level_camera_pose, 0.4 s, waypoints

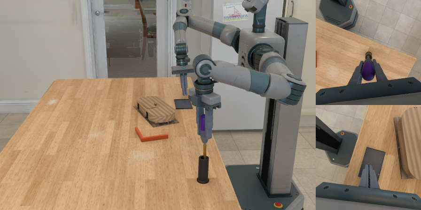R 152 740 2091, 8 96 -27, -98 4 -17, 2. L 166 601 1253, 5 100 3, 53 0 -85, 34. Base. Camera 1562, 0 36 93, 100 1 0
R538685773508596473402504483002 L542650563505600503553500415034 B500500500

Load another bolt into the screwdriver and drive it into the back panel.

R535681773516583447403504476003 L542642564505600503553500415028
